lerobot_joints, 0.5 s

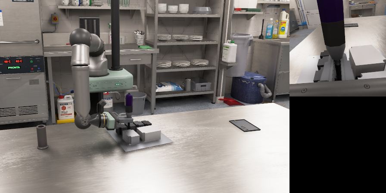R joints 19 72 3 96 67 85 11, 486 84 82, -7 99 -11, 100 7 1, 10. Torso joints 584. Base. Camera 1755 -285 595, -90 31 -29, 32 95 2
{"j1.pos": 18.9, "j2.pos": 72.4, "j3.pos": 2.7, "j4.pos": 96.3, "j5.pos": 66.8, "j6.pos": 85.5, "j7.pos": 11.3, "grip.pos": 9, "t1.pos": 584.0, "forward.pos": 0.0, "left.pos": 0.0, "turn_left.pos": 0.0}

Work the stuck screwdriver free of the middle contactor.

{"j1.pos": 19.0, "j2.pos": 72.4, "j3.pos": 2.7, "j4.pos": 96.1, "j5.pos": 66.8, "j6.pos": 86.0, "j7.pos": 11.6, "grip.pos": 0, "t1.pos": 584.2, "forward.pos": 0.0, "left.pos": 0.0, "turn_left.pos": 0.0}
